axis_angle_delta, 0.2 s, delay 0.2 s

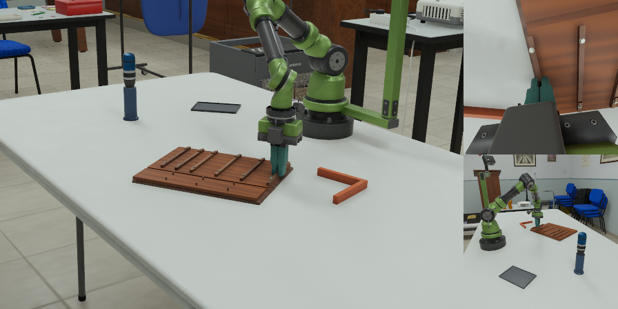R 362 234 28, 0 0 -100, 53 -85 0, 6. Camera 1341 1396 598, -55 -76 -33, -81 58 2

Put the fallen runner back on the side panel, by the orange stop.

position: 0.0 0.0 -0.1; rotation: -0.05 0.95 -0.31 0.1; gripper: 2.1
